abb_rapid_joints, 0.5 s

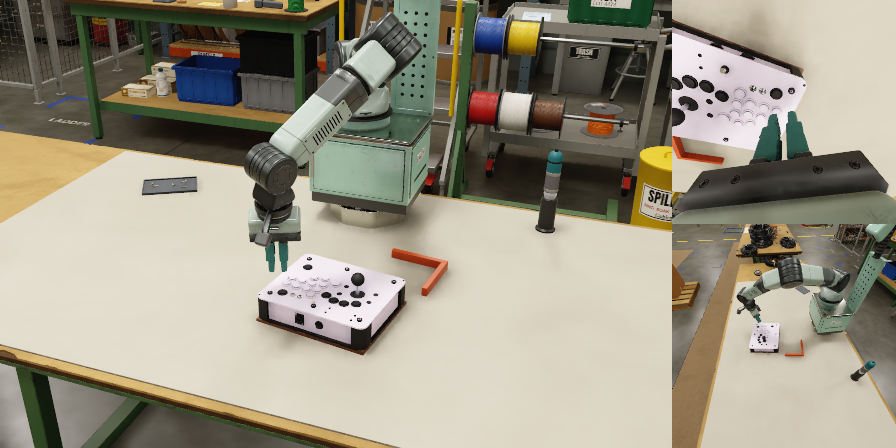R joints -31 67 -49 86 47 63 128, 509 -24 115, -20 -6 -98, 37 -93 -2, 13. Camera 1645 509 829, -84 -31 -45, -34 94 0
MoveAbsJ [-31.4,66.6,-49.1,86.2,47.0,62.7,128.1], vmax, fine, tool0;
g_MoveTo 13.0;

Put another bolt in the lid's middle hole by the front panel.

MoveAbsJ [-23.2,57.6,-46.4,103.6,45.2,49.5,95.2], vmax, fine, tool0;
